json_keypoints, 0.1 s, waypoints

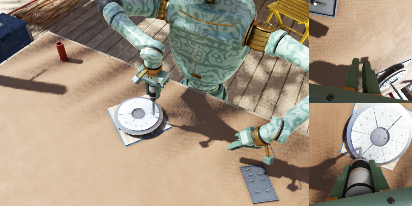R 512 -47 189, 0 1 -100, 1 -100 -1, 33. L 514 308 78, 10 -56 -82, 61 -62 50, 9. Base. Camera 1157 340 976, -57 -34 -75, -51 86 0
{"right": {"points": [511.7, -47.4, 309.2, 511.5, -20.3, 189.4, 511.9, -72.9, 189.1]}, "left": {"points": [502.7, 375.1, 176.1, 522.9, 298.7, 84.7, 505.5, 316.4, 70.5]}, "base": [0.0, 0.0, 0.000]}

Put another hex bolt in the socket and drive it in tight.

{"right": {"points": [510.9, -47.6, 311.2, 510.8, -25.6, 191.3, 511.1, -68.2, 191.1]}, "left": {"points": [506.5, 383.7, 177.0, 528.1, 314.4, 80.3, 506.8, 330.5, 68.4]}, "base": [0.0, 0.6, 0.000]}
